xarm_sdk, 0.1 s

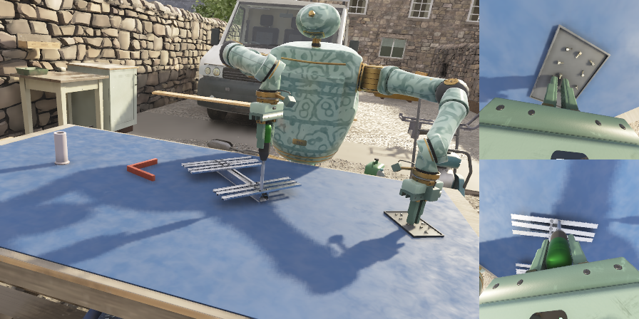R 614 -28 187, 2 5 -100, 96 -29 1, 34. L 543 421 22, 0 0 -100, -69 72 0, 9. Base. Camera 1591 231 457, -90 -31 -31, -35 93 9
right.set_servo_cartesian([614.0, -28.4, 187.3, 179.4, -3.1, 73.4])
right.set_gripper_position(267)
left.set_servo_cartesian([542.7, 420.5, 21.9, -180.0, 0.0, -136.3])
left.set_gripper_position(71)
base.move(0.0, 0.0, 0.0)

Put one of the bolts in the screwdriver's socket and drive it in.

right.set_servo_cartesian([614.0, -28.1, 188.1, 179.4, -2.9, 73.4])
right.set_gripper_position(189)
left.set_servo_cartesian([542.4, 420.7, 17.7, -180.0, 0.0, -137.5])
left.set_gripper_position(74)
base.move(0.0, 0.2, 0.0)
